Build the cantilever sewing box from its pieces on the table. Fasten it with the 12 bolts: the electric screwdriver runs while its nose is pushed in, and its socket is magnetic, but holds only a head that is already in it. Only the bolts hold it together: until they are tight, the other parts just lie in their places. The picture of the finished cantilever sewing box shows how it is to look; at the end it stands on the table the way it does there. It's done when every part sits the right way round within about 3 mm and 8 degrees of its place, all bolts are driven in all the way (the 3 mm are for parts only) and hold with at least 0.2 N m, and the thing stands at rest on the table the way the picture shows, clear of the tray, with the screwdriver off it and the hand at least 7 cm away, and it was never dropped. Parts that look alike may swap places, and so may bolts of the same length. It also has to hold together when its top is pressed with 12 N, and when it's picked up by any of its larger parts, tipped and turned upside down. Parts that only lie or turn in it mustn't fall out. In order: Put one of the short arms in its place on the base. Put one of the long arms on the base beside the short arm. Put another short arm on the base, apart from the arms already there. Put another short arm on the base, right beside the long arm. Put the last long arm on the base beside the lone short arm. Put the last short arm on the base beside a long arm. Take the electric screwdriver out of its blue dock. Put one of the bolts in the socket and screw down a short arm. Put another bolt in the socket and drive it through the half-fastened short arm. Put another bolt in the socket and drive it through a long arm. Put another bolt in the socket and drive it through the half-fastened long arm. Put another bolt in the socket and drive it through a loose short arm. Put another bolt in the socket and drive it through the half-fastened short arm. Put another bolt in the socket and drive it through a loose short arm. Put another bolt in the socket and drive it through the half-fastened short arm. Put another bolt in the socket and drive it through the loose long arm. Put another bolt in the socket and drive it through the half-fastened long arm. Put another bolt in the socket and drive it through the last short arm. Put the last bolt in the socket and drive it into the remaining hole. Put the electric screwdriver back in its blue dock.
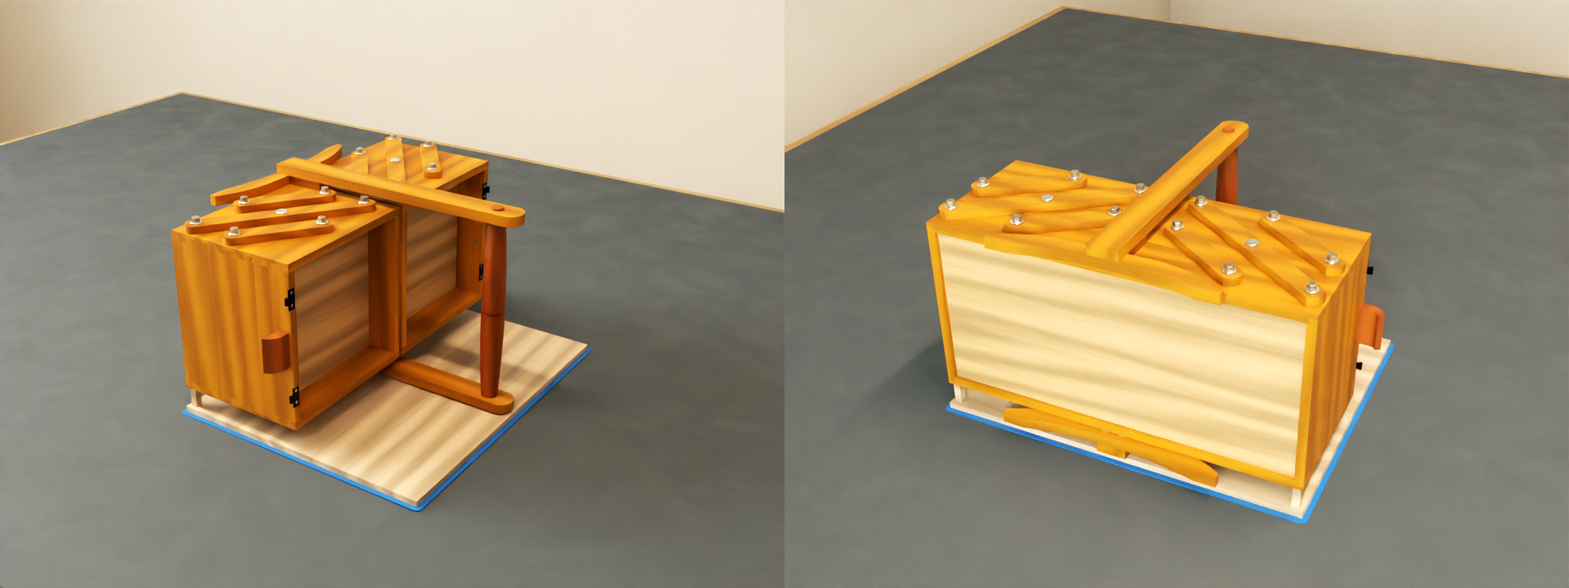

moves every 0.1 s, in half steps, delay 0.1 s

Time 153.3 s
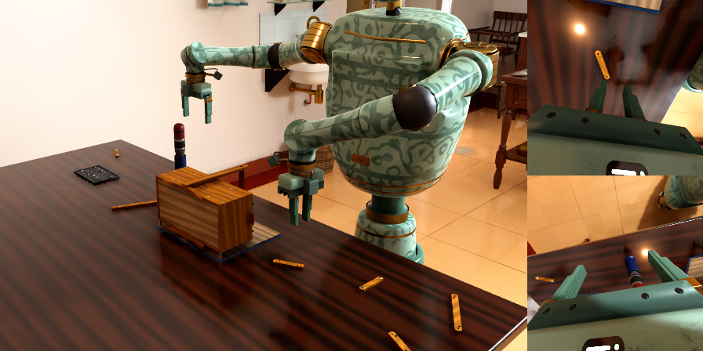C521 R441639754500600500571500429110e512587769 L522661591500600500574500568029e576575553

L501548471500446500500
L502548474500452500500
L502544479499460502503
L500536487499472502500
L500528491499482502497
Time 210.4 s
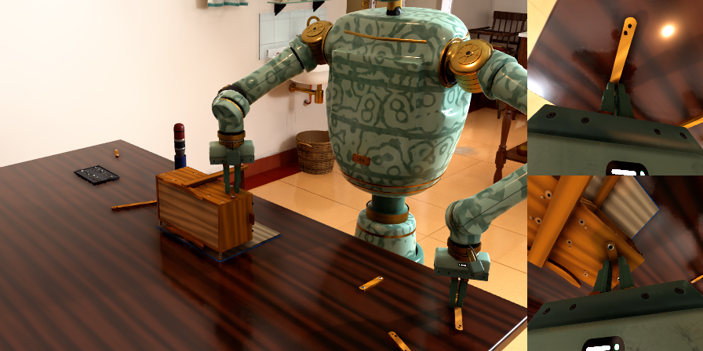C521 R479646610501600499599499515013e475605682 L608686540500600500402500522005e663586548

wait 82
L500508500
hold
hold
hold
hold
hold
hold
hold
hold
hold
hold
hold
hold
hold
hold
hold
hold
hold
hold
hold
hold
hold
hold
hold
hold
hold
hold
hold
hold
hold
hold
hold
hold
hold
hold
hold
hold
hold
hold
hold
hold
hold
hold
hold
hold
hold
hold
hold
hold
hold
hold
hold
hold
hold
hold
hold
hold
L500508500499500502523
hold
hold
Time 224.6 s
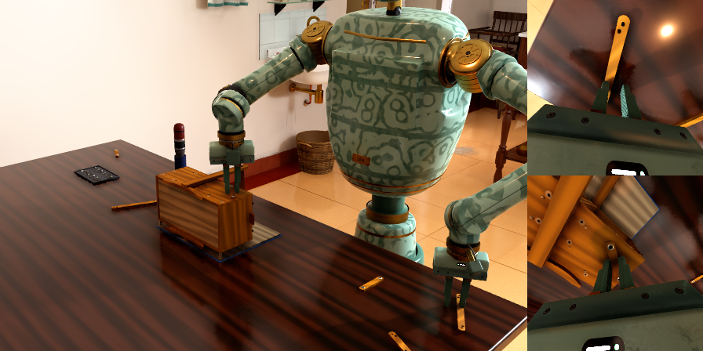C521 R479646610501600499599499515013e475605682 L607686540500600500402500522027e663586547

hold
hold
hold
hold
hold
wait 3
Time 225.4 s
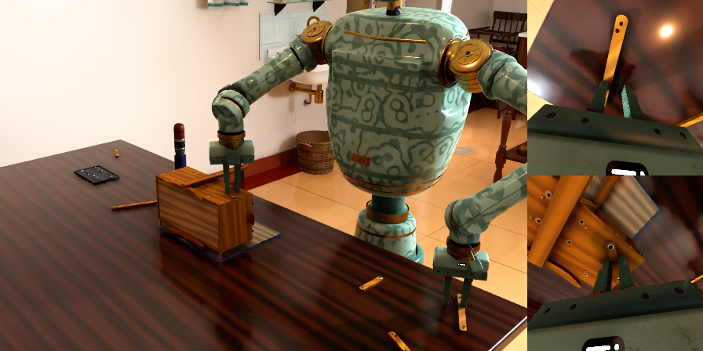C521 R479646610501600499599499515013e475605682 L608686540499600500402499522027e663586548

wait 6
L505512498
hold
R501500498 L501500498
L503500499
hold
hold
hold
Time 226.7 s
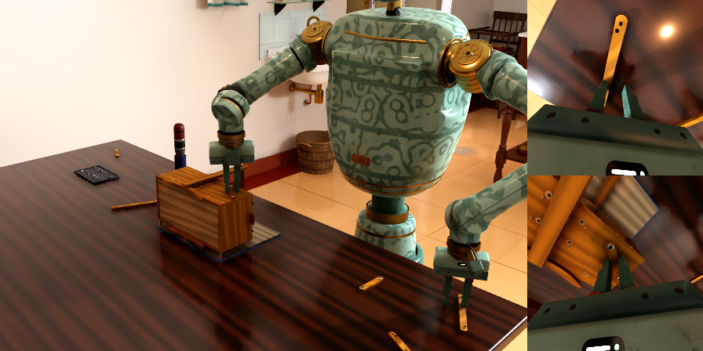C521 R479646610501600499599499515013e475605682 L608686540500600500402500522028e663585548

hold
hold
hold
hold
hold
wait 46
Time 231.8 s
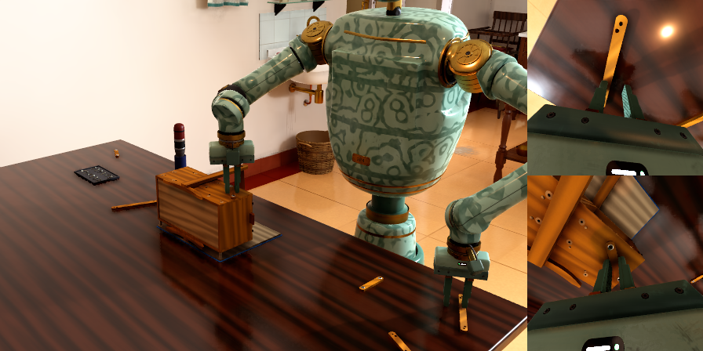C521 R479646610501600499599499515013e475605682 L608686540500600499402500522028e663585548

hold
hold
hold
hold
hold
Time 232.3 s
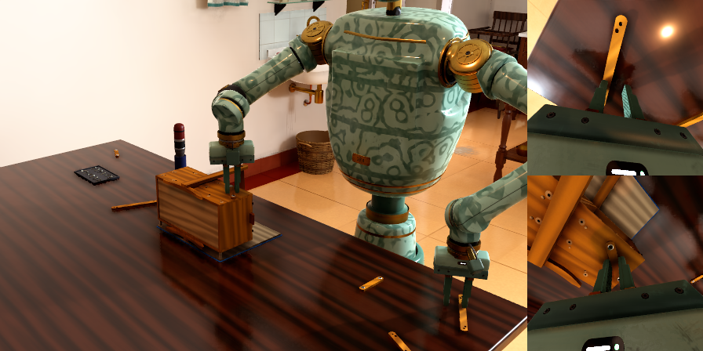C521 R479646610501600499599499515013e475605682 L608685540500600499402500522028e663585548

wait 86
L503506499
L503504499
L504502500
L506498501
L509496500
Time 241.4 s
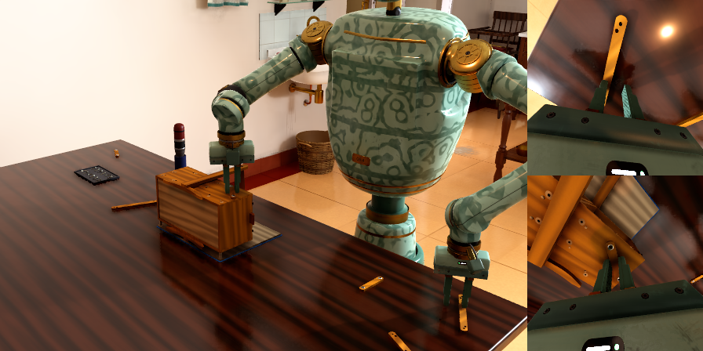C521 R479646610501600499599499515013e475605682 L608685540500600499402500522027e663585548

L512496499500502500500
L514498498500504500500
L513502500500504500500
L512504499
L507506499500502500500
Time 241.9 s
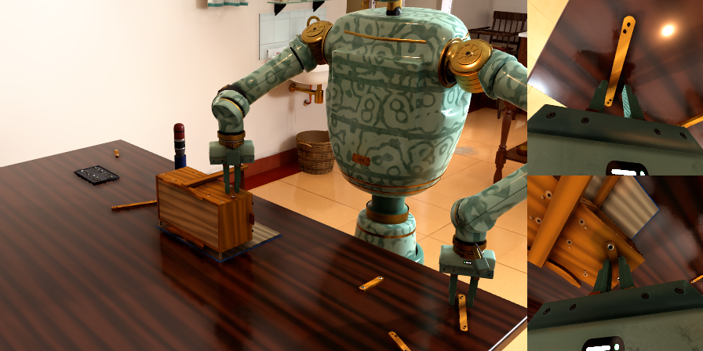C521 R479646610501600499599499515013e475605682 L611685540500600499403500524028e666583548

L504508500
hold
L500504500
hold
hold
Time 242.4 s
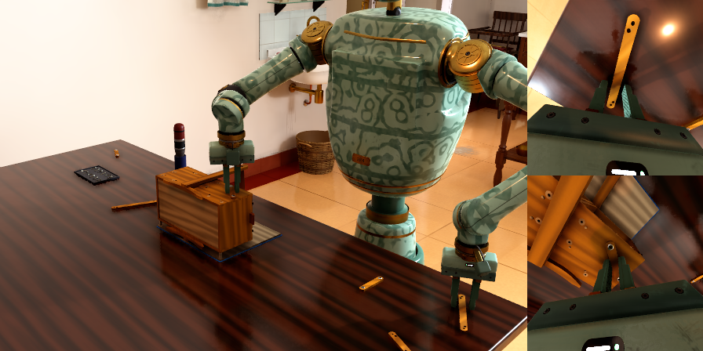C521 R479646610501600499599499515013e475605682 L612686540500600499403500525028e665584548

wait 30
L502502501
hold
L500504500
hold
L500502500
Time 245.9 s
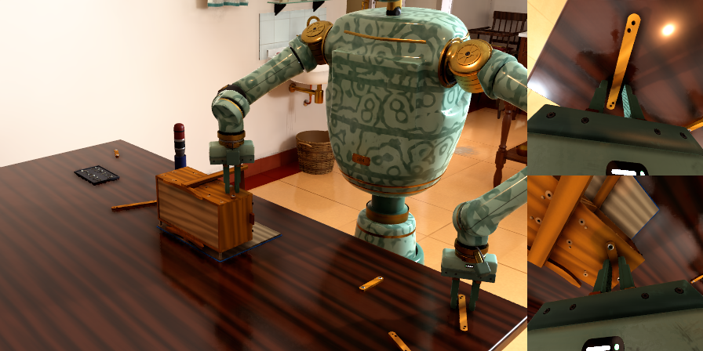C521 R479646610501600499599499515013e475605682 L612687540500600499403500525028e665584548

R500500500 L500500500
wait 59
L500500500500500500472
hold
hold
hold
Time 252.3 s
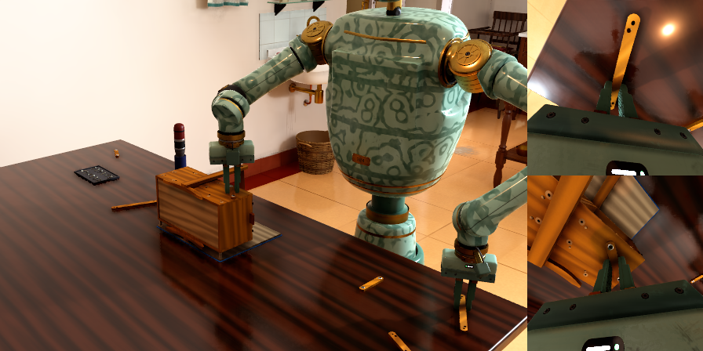C521 R479646610501600499599499515013e475605682 L612687540500600499403500525013e665584548

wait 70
R500498500
R500496500
R500494500500500500515
R500494500500500500506
hold
hold
L500498500
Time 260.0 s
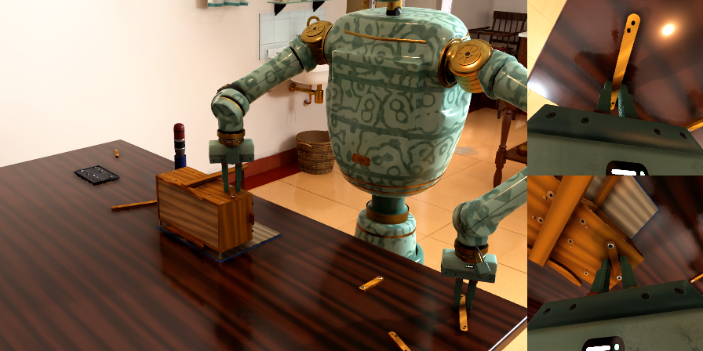C521 R479645610501600499599499515019e475604681 L612687540500600499403500525013e665584548

R502496501 L500496500
R502490501 L500490500
R502480501498500499500 L496482503502502501500
R504474497495502496500 L488474505505504504500
R509466491490506488500 L473466514510508512500
R516458481483510480500 L455460520515512519500
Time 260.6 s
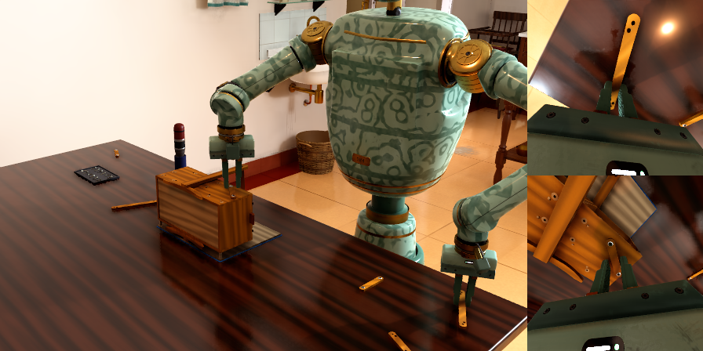C521 R479642610502600498599498514019e474602682 L611684540499600501403498526013e666582549

R524450474476512472500 L435454528523518527500
R528446469470516465504 L420448536526522533500
R532444467467518459500e509522518 L410444543530524539500
R535442466466518456500 L407442544531524542500
R536440464467516455500 L408442542527524545500
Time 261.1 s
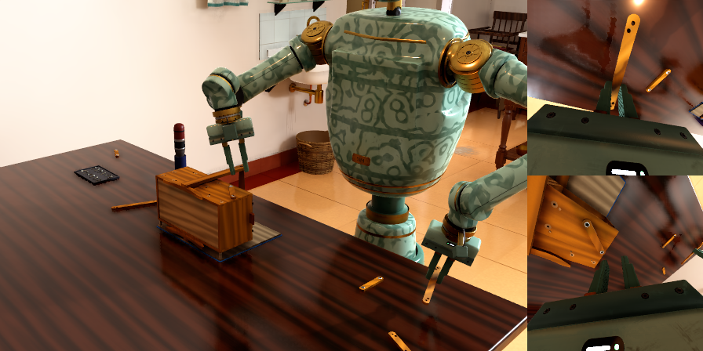C521 R486628602529591471596471504023e474605686 L591670549474593525415465539013e665581548

R534438463467516453500 L410442543526524546500
R533436465468514451500 L409440544525522548500
R530438466470514452505e527538500 L410440543523520549500
R529440468470512452500 L409438540522518551500
R528448469475510456500 L410438538522516551500
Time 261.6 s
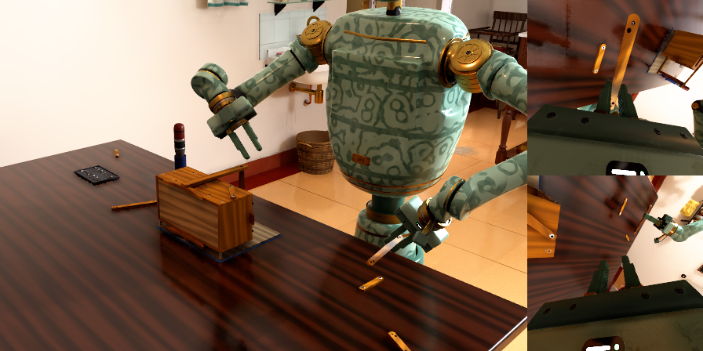C521 R493614594554565446579439505028e478610687 L570657559450571549442430542013e661585546

R529458472480508463500 L410436538521514553500
R525472477486506475500 L412436539520514554500
R520488481492502485500 L414436538518510554500
R516498486495500493500 L414434540518508554500
R509502491 L415436536518504554500
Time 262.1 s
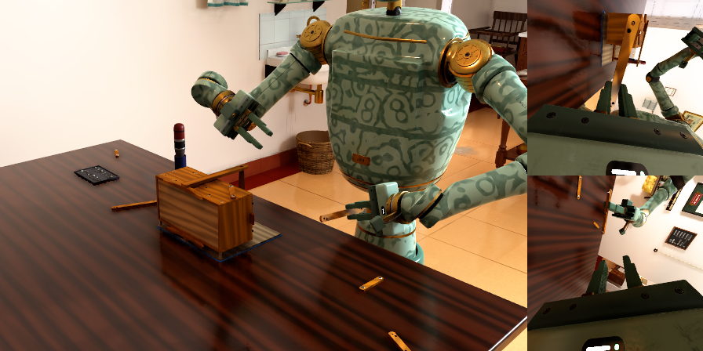C521 R500605587565538434559420512028e485618684 L544639570432528568491405531013e647601547

R506500496 L415436536517502555500
R503500499 L416434535516500554500
L420436532516498553500
L425438530516496550500
L431444531514494545500
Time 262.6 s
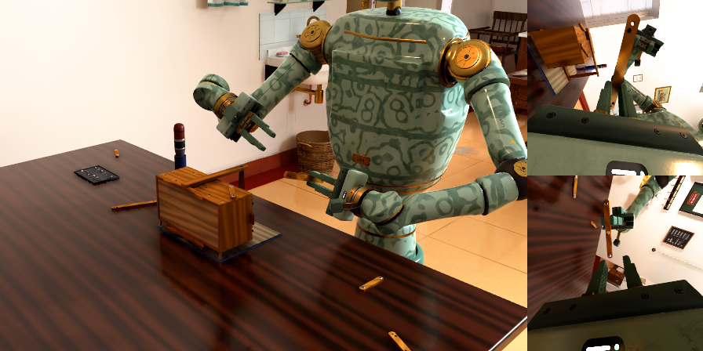C521 R501605586565537434559420513028e485618683 L524624578430488571533407517013e633616554

L442454527510494534500
L455466524508496524500
L471478519505498513500
L484488514502500505500e483502503
L491492509
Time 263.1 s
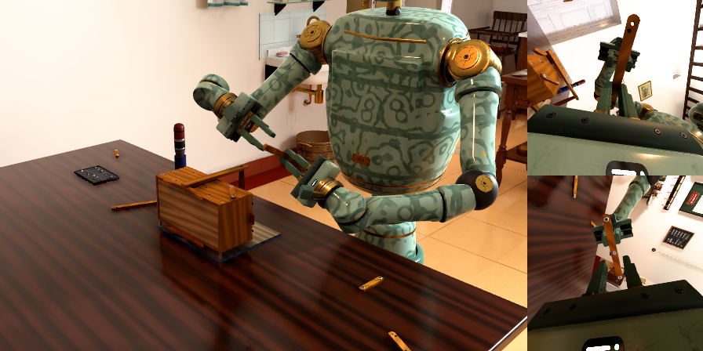C521 R501605586565537434559420513028e485618683 L510613585435463566558419511013e617624562

L495496506
hold
hold
hold
hold
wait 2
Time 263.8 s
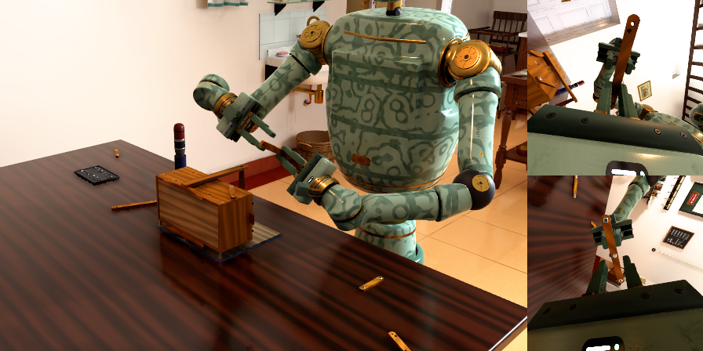C521 R501605586565537434559420513028e485618683 L509612586435462566558419511013e616624562

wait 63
R503500499
R506500496
R508502493501502498500
R511504492
R512506490
R512506488
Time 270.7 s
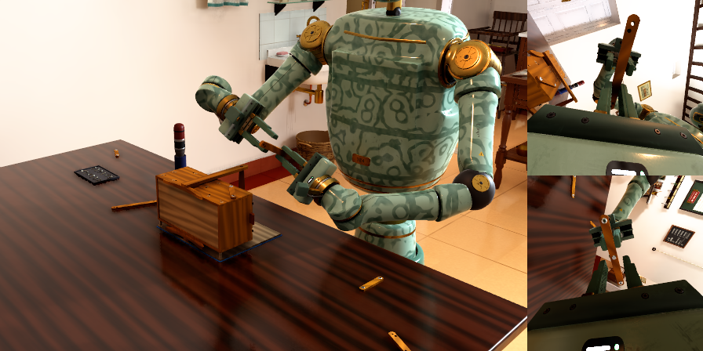C521 R502606584565537433558420512028e486619682 L509612586435462566558419511013e616624562

R512504490
R511504492
R508504493
R507504495
Re508504493
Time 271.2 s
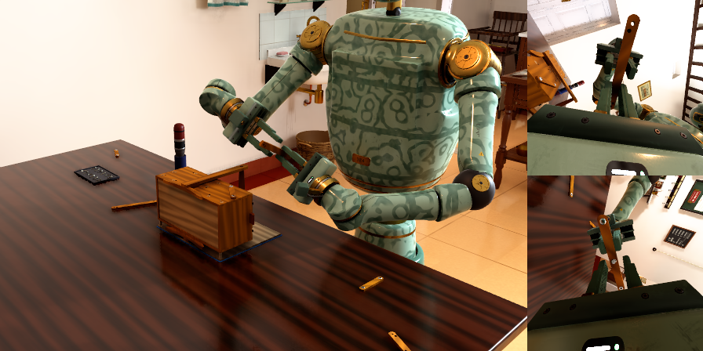C521 R505608582565537433558420512028e487620680 L509612586435462566558419511013e616624562

R504500500
hold
hold
R500498500500500500472
hold
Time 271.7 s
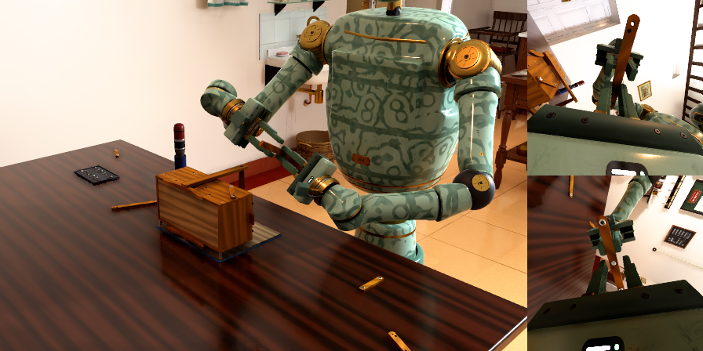C521 R506608582565537433558420512028e488620680 L509612586435462566558419511013e616624562

hold
hold
hold
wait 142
L500502500500498500515
hold
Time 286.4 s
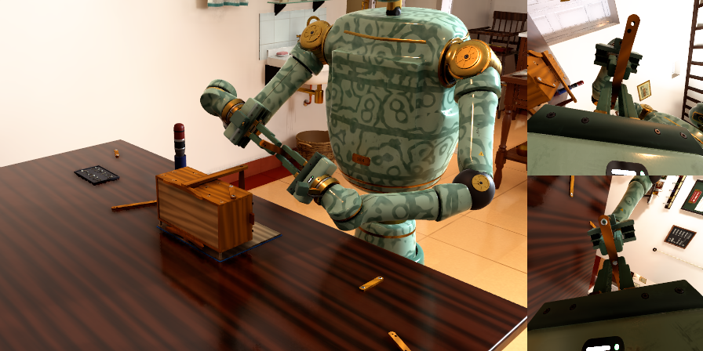C521 R505608581565537433558420512013e488620680 L509612586435462566558420511027e616624562

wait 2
L502500501
R496500503 L504502497
R495496506 L507504495
R490494511 L512506490
R488494516501500503500 L517510484498502495500
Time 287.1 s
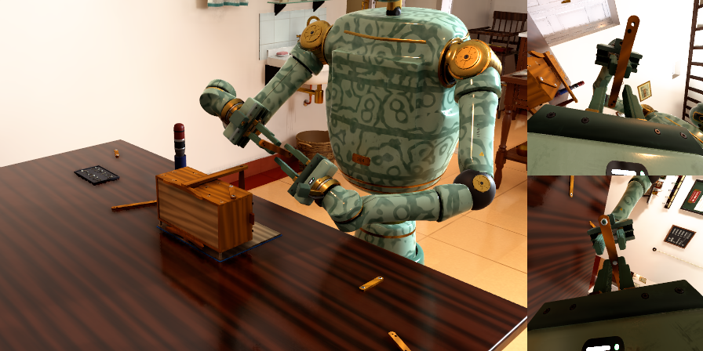C521 R505607582565537433558420512013e488620680 L510612585435462566558420511028e617624562

R481498520505498509500 L523516476497502487500
R475506523508496515500 L527524469497504479500
R467520526514494522500 L530536461499506466500
R462532532518494531500 L533542456497506456500
R456540536523490540500 L537546451494506448500
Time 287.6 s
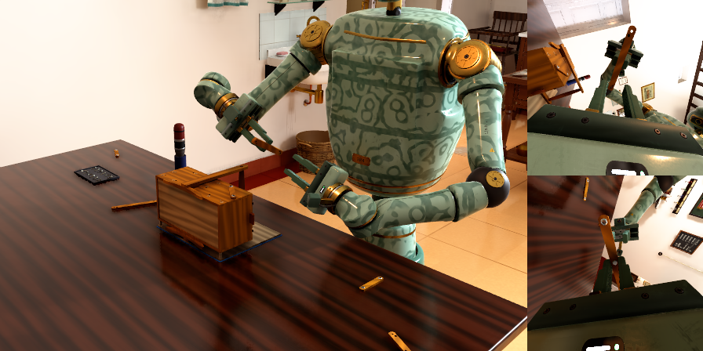C521 R499609587562547437566425509013e483616683 L516618578432473568545412511028e623620557

R453546537526488546500 L538548450494504444500
R450548538528488547500e472460498 L540550446493502441500
R449546540529486545500 L542550447493498441500
R449544540532484545500 L542548447493494441500
R447544541532484545500 L543550448493492441500
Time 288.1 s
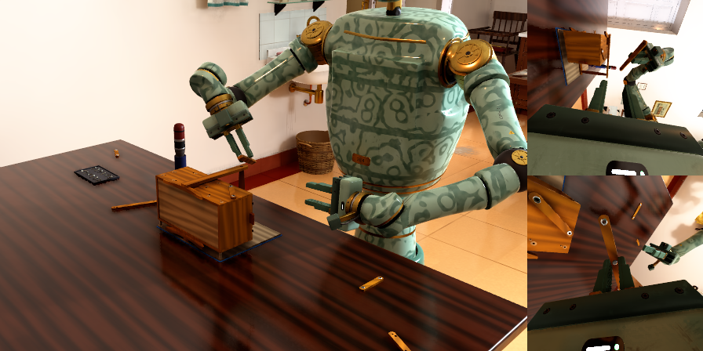C521 R487620596542580457589454503013e475606685 L526631565430512570498401514028e632605546

R447544541532484543500 L543550445493488441500
R451542541532484540500 L543550445492486443500
R455538538531484537500 L543548443492484445500
R460536532527486531500e498492486 L543548443491480446500
R468532524522488524500 L544548442489478446500
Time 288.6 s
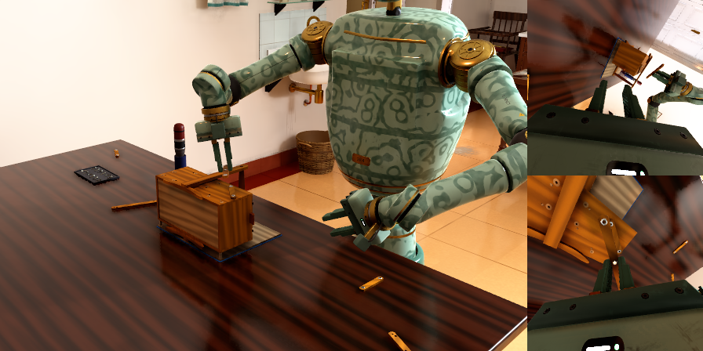C521 R474631606513598487599488509013e471598683 L537645550439551560447417517028e635593541

R479530516514492516500 L546548442488476447500
R488522510508496511500 L547544441487472449500
R496518505 L546544442484470450500
R500510500 L546544442484470452500
R500506500 L546546442482468455500
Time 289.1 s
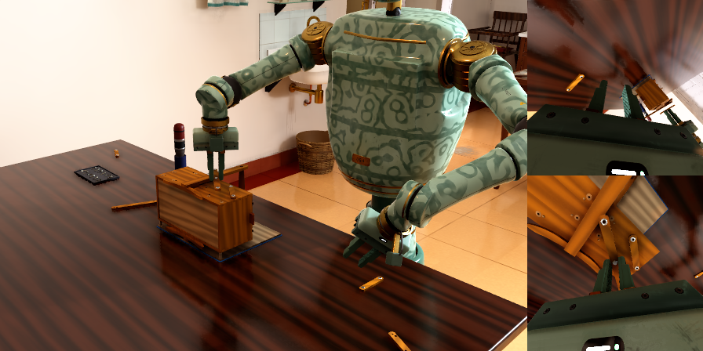C521 R469638610500600499599500515013e472599681 L550657535458581541413452506028e635586538

L546546442479466456500
L546542442476466459500
R502500501 L545540440475464461500
L543540445477466466500e470492497
L536536453478472472500
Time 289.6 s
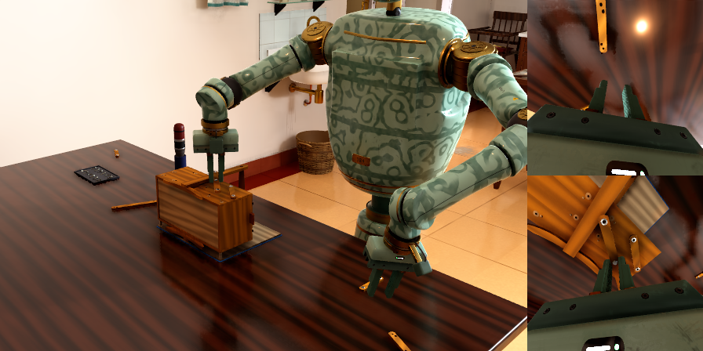C521 R469639610500600499599500515013e472599682 L563669517487598512403489480028e629582536

L527532467482478478500
L519528480487486485500
L511522492495492493500
L505514498
L500508500
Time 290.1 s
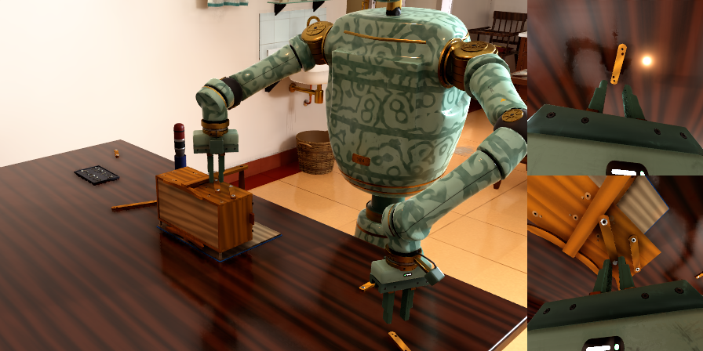C521 R469639610500600499599500515013e472599682 L569676511500600500406500466028e624584537

L499504502
hold
hold
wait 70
R502500501 L500502500
R504504502 L502506501
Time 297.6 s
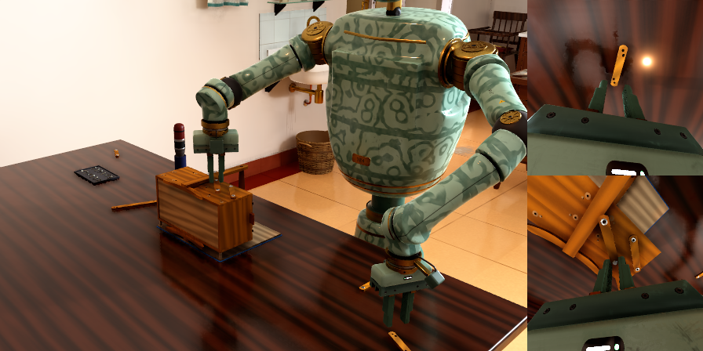C521 R469639610500600499599500515013e472599682 L569677511500600500406500466028e624584537

R508508502 L501512503
R508512502 L499516502
R508514502 L497520501498502499500
R508514502 L499522502
R506512501 L498520504
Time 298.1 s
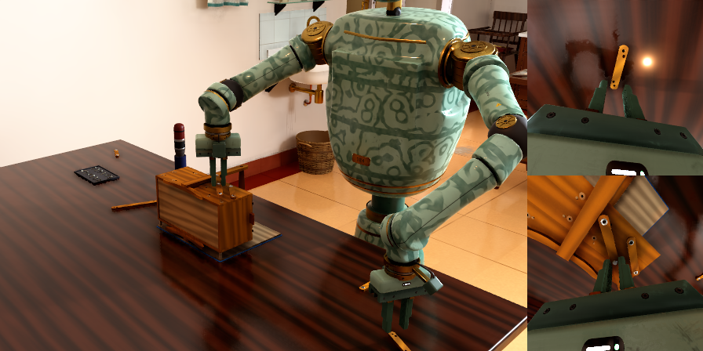C521 R470642610500600499599500515013e473601682 L568681511500600499406500467028e623586538

R504508500 L499518502
R502506501 L500514500
R502506501 L500512500
R502506501 L500510500
R502506501 L500508500
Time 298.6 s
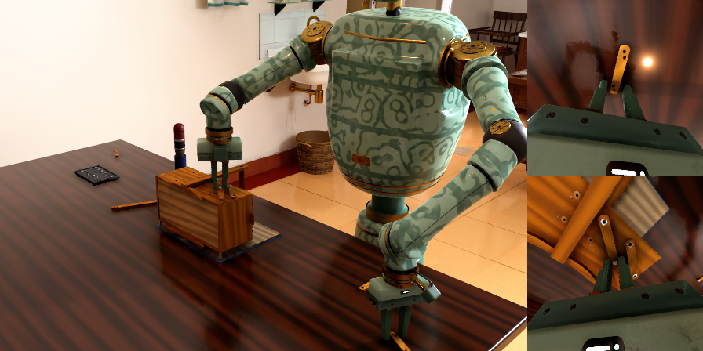C521 R471644610500600499599500515013e474602682 L568686511500600499406500467028e621589539

L502506501
R500502500
R500502500
R501504503
hold
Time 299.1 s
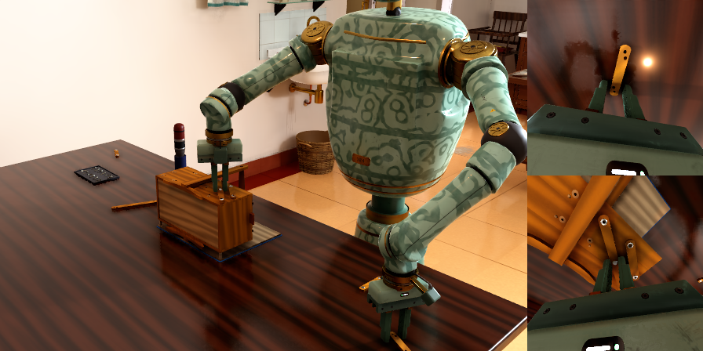C521 R471646610500600499599500515013e474603682 L568687511500600499406500467028e620590539

hold
R500500500
L500500500500500500472
hold
hold
hold
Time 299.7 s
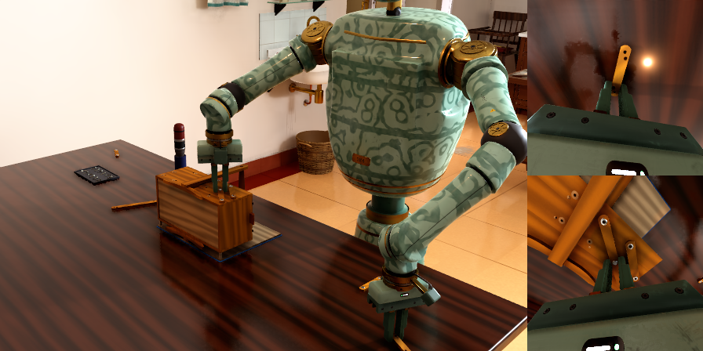C521 R471646610500600499599500515013e474603682 L568687511500600499406500467014e620590539

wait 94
R500496500
R500494500500500500514
R500494500500500500506
hold
hold
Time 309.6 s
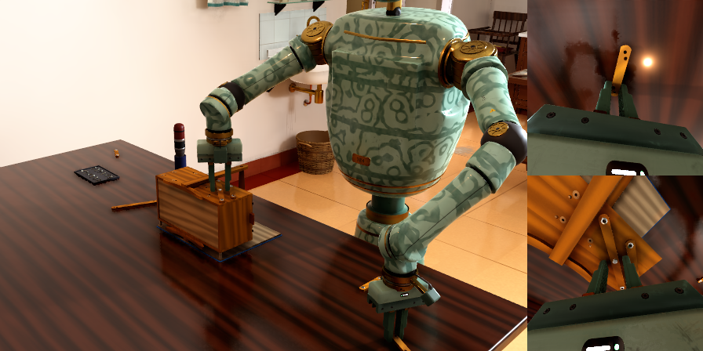C521 R471645610500600499599500515022e474603682 L568687511500600499406500467014e620590539

hold
R500496500 L500496500
R500492500 L500492500
R502486501 L499484502502500501500
R503480499499500497500 L497476505503502504500
R504470493495504493500 L487464514507506508500
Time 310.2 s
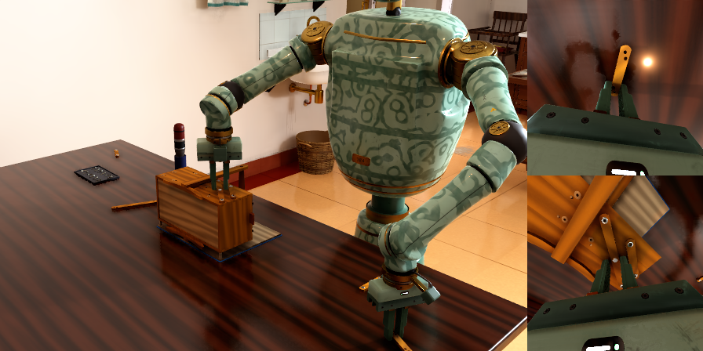C521 R471644610500600499599500515019e473602682 L568686511500600499406500467014e621590539

R507462486490512488500 L475456523513512515500
R511454477486518482500e496492498 L460446536522518524500
R515450469483524476504 L448438546527522531500
R519444462479528470500 L440434553529526536500
R520442459477532466500 L440432558529526541500
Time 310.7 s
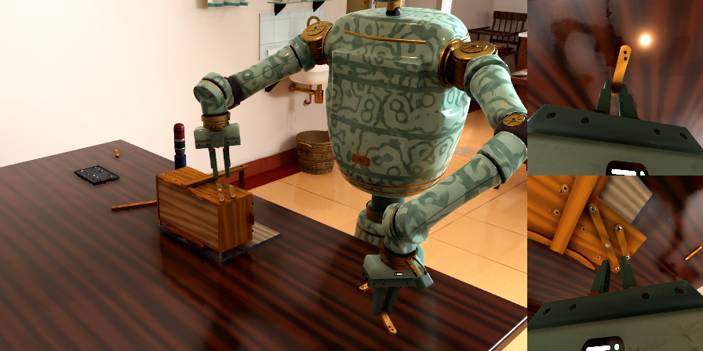C521 R473634606512599489599488503023e472599681 L560674518485598514403488478014e626586537

R522438455476534462500 L438428559529526545500
R521438457477532460500 L439426557526526546500
R519436456480530459500 L439426557525524548500
R519436456481528457504 L439424557523522549500
R519434456483528454500e509508487 L440424555523520549500
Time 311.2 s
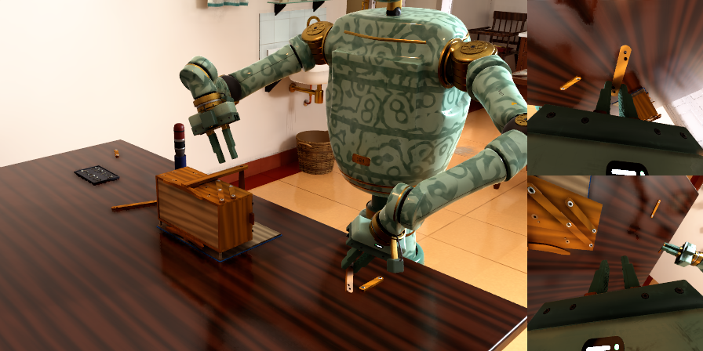C521 R478617594539584462585451480023e472598680 L543654534454577545413452494014e630588538

R518434458484526452500 L438424554522520551500
R518436458485524453500 L438424554521518553500
R518436458487522454500 L440422555520514554500
R519438461489520454500 L440420553519512556500
R518444464490516457500 L443422552517510555500
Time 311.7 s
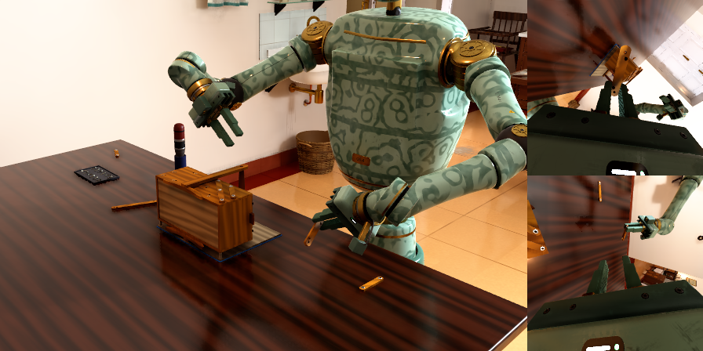C521 R482602583557559443555421473027e474599677 L528636547437545563438421495014e627593540

R518456469492512462500 L443422552517508555500
R517472470494510472500 L443422552516504557500
R515486478496506485500 L446422551516502557500
R514496485 L447420550517498555500
R511500492 L448424548516496553500
